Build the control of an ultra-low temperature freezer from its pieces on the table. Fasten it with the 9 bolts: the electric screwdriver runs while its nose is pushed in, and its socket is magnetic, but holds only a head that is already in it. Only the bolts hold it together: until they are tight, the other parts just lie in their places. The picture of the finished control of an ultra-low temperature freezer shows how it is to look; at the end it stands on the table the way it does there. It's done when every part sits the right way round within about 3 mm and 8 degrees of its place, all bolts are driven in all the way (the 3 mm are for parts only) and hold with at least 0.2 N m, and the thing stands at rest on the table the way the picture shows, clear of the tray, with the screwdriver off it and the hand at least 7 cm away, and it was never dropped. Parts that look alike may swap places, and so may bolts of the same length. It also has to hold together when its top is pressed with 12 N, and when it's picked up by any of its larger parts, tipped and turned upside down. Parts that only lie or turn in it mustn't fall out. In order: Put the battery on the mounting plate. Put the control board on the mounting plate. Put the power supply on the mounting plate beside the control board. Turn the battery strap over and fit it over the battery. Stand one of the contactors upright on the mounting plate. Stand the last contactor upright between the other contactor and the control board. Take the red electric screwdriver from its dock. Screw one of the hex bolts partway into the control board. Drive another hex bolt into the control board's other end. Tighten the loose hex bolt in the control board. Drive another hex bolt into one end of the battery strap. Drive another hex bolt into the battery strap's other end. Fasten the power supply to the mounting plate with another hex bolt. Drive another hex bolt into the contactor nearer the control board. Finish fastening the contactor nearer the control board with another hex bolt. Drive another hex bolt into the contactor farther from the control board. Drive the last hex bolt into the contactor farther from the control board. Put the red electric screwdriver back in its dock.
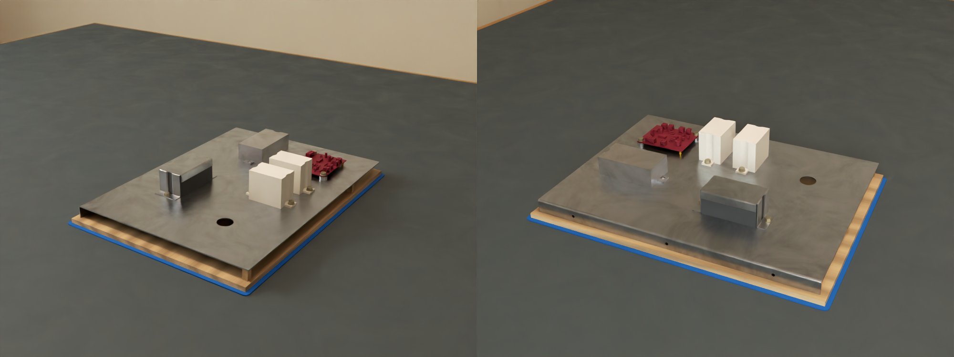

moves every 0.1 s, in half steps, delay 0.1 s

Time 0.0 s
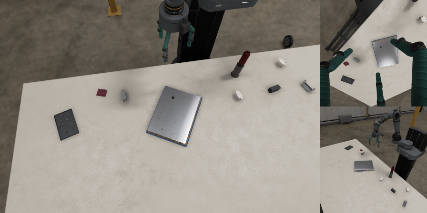C567 R513672387500600500599500513128e535569433

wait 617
R508500500500496500460
R527500499498486501460
R551500499498474499460
R574502499498466499460
R588502497498464499467
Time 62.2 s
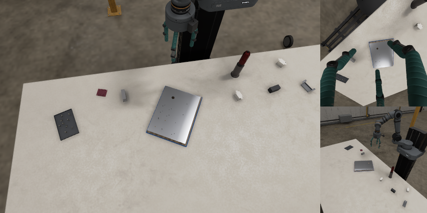C567 R523672387500600499596500529101e540568436

R598502496496462499500
R603500497496462499500
R603500499498464499500
R603502499498466499500
R601504500498466501500
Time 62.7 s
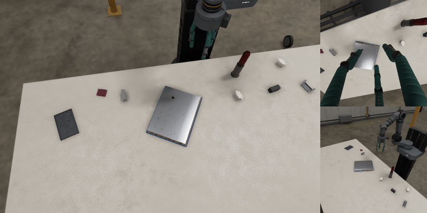C567 R550672386501600495580502560077e550566439

R601502500498466501500
R601502498496464499500
R600502496496466499500
R600502496498466499500
R604502495498466499500
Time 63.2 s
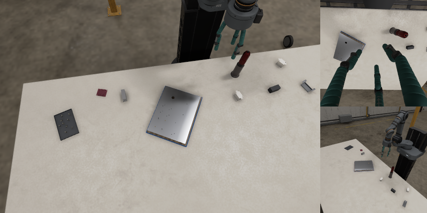C567 R574673386501600493560506580077e557566438

R605502497496466499500
R605500499496466501500
R605500499496466501500
R605502497496466501500
R602500495496466501500
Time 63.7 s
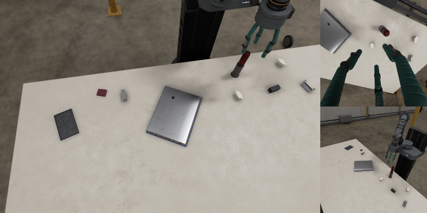C567 R605673385502599490528509595077e572567431

R603500497496464501500
R601502500494464502500
R601502500494464502500
R599502498494464502500
R595502497494464502500
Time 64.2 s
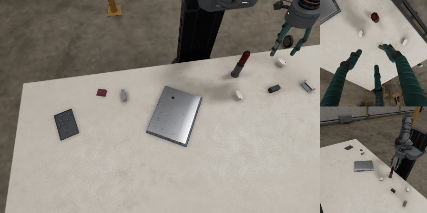C567 R632674384503599486495514599077e590569425

R584502496496466501500
R574500497496470501500
R557500497494472502500
R539500498496480501500
R518500499498490499500
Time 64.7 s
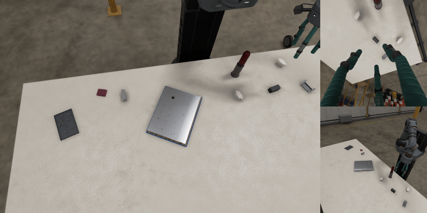C567 R650674384504599484469516593077e603572422

hold
hold
R498498501500500500500
hold
hold
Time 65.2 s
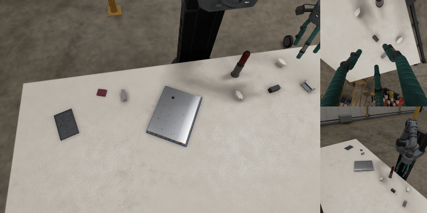C567 R650674384505599484467517593077e603572423

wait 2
R500502500
R500506500
R500514500e498516499
R500524500e496528499
R500532500e498536501
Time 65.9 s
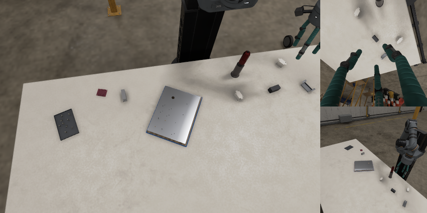C567 R650677384505599484467517593077e603575422

R500540500e500542500
R500550500e500550500
R500558500e500558500
R500562500e499566502
R500568500e499574504
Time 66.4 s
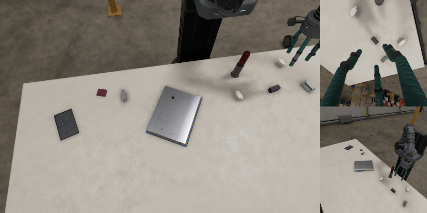C567 R651691384505598483467517593077e603588421

R500572500e501578510
R500574500e500582515
R500574500e501584520
R498572501e504580524
R499572498e507578525
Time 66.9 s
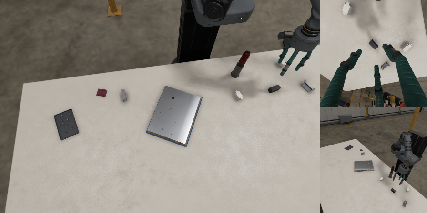C567 R650711384504598483468518593077e602608419

R499570498e507574527
R499564498e509566527
R500558500e510560528
R500552500e512554528
R498544499e512544528
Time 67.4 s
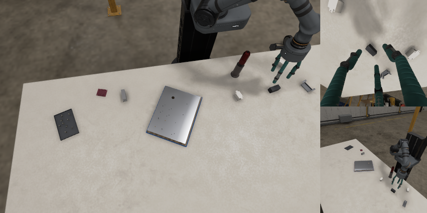C567 R651728384504598483467517593077e601626419

R498536499e513532525
R500532500e513526524
R502522499e510516522
R499510498e510506520
Re509500518
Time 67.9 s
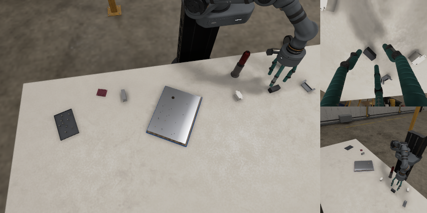C567 R651734384504598483467517593077e602632420

Re509498516
Re509498516
Re509496516
Re510498516
Re510498516
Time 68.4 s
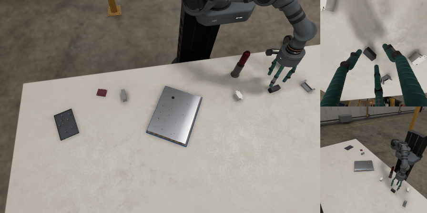C567 R651734384505598483468518593077e601632420

Re510498516
Re510498516
Re510498516
Re510498516
Re510498516
Re510498516
Re510498516
Re510498516
Re510498516
Re510498516
Re510498516
Re510498516
Re510498516
Re510498516
R500490500
R500462500
R499436498
R499426498
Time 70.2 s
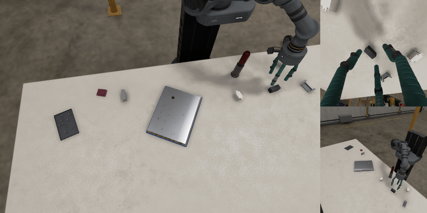C567 R650726384505598483468517593077e600628421

R500426500
R500428500
R500430500
R501428502
R500428500e491474505
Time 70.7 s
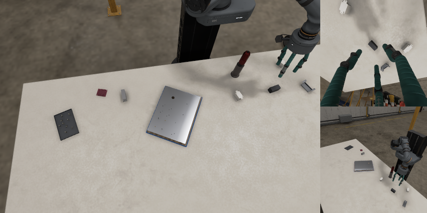C567 R650707384505598484467517593077e596617422

R502428499
R502430499
R502440499
R502452499
R500468500
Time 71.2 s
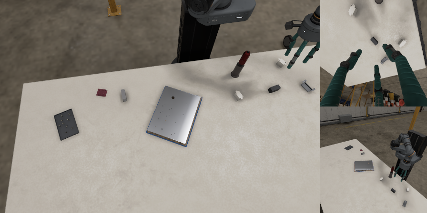C567 R651690384505598484467517593077e594611422

R498482501
R500490500
R500494500
hold
hold
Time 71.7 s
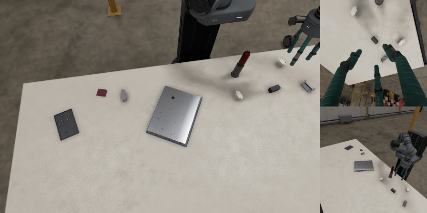C567 R651686384505599484467517593077e594609422

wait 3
R500504500
R500514500e500520500
R500528500e500534500
R499540498e499544498
R499548498e499550498
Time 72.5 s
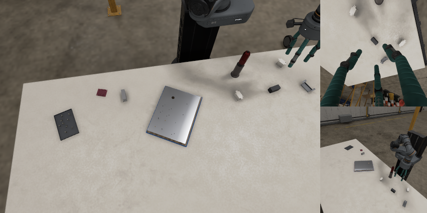C567 R651692384505599484467517593077e594615422

R500558500e500560500
R501566502e500566500
R501568502e498568499
R500568500e498568499
R500566500e497568497
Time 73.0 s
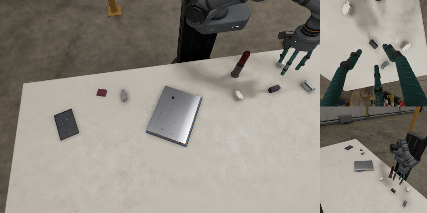C567 R651709384505599484468517593077e595633423

R500562500e497564497
R500554500e497554495
R500544500e495544495
R500532500e497534495
R500518500
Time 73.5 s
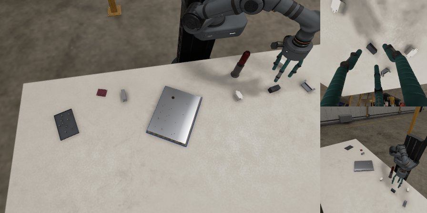C567 R651722384505599484467517593077e595644423

hold
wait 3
R500500500
hold
hold
hold
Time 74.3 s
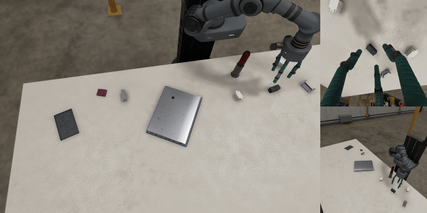C567 R651723384505599484468517593077e594647423

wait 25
R500492500
R500474500
R500476500
R501516498
R501556498
R501570498
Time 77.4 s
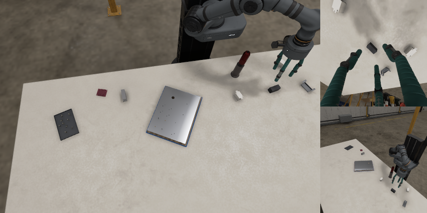C567 R651724383505599484468517593077e595647423

R500566500
R498556501
R498540501
R500520500
R500504500
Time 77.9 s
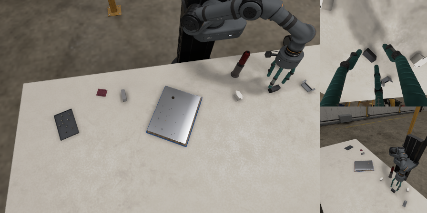C567 R651737383505599484468517593077e596652422

hold
hold
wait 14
R500502500
R504510499
R505520497
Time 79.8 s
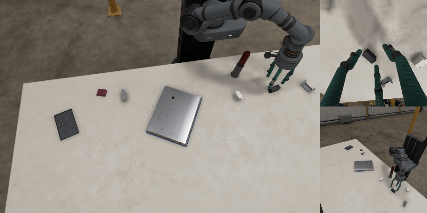C567 R651739383505599484468517593077e596653422

R505522495e503520497
R503520497501500498500
R501514498
R501510498500500500478
R501508498
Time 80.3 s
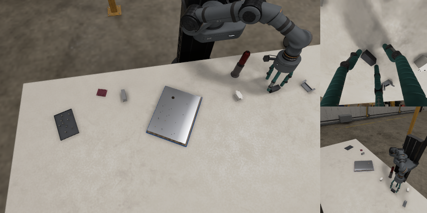C567 R652743382506599484468517593077e597656421

hold
hold
hold
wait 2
R500498500
R500494500
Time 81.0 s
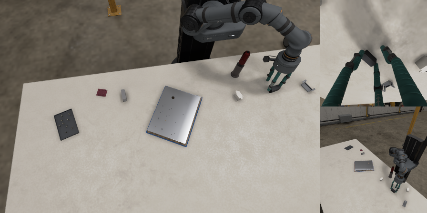C567 R652744382505599484468517593061e597656421

R500486500
R500482500
R500488500
hold
R500500500
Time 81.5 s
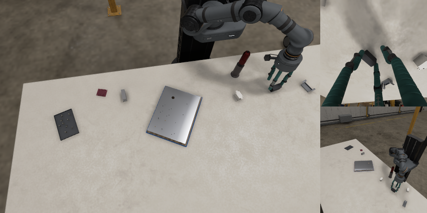C567 R652741382505599484467517593061e597655421

hold
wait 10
R500492500
R498470499
R493446498499504496500
R487426497499512490500
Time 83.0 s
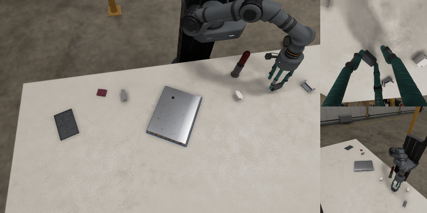C567 R652737382506599484468517593061e597654421

R476416496500522484500
R461414492501528479500
R449418489501532475500
R441426487502536470500
R432434485504538470500e411466547
